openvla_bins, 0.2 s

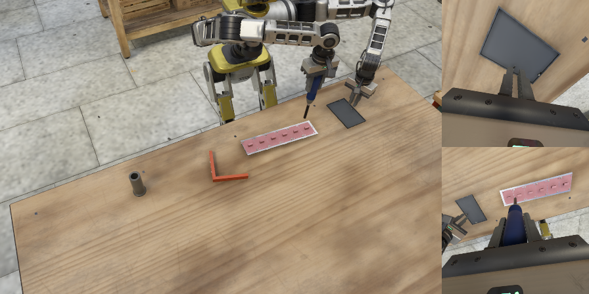R 323 -210 1225, 0 60 80, -94 28 -21, 32. L 557 -189 1477, -1 60 80, -71 -56 42, 11. Base. Camera 1876, 0 -60 -80

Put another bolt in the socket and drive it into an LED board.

128 128 128 128 128 128 0 127 128 129 128 87 73 25 128 128 128
